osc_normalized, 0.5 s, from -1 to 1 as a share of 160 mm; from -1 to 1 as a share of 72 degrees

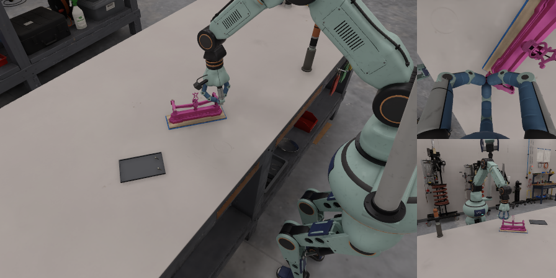R 502 40 85, -13 2 -99, 79 -60 -11, 5, tips 0 -11 131, 9 5 131, -10 6 131. Base. Camera -11 782 836, 41 -55 -73, -80 -60 -1

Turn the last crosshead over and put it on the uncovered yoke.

[0.010, -0.010, -0.006, 0.000, 0.000, 0.000, 1.00, 0.000, 0.006, 0.001, -0.009, -0.004, -0.004, 0.009, -0.009, -0.007, 0.000, 0.000, 0.000]
